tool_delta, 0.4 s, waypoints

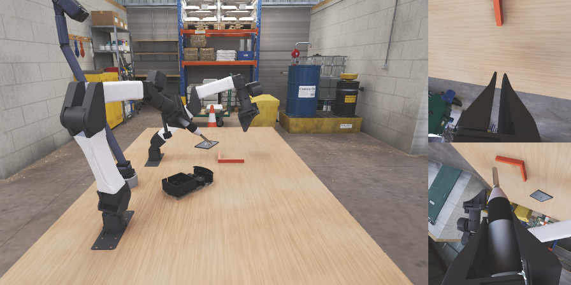R -109 243 1027, 57 51 64, -78 59 22, 36. L 151 335 1299, 28 91 -30, 33 20 92, 10. Camera 498, 0 30 96, 100 1 0

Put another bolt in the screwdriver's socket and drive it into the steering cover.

R499498500501500500490 L544567486492510500500
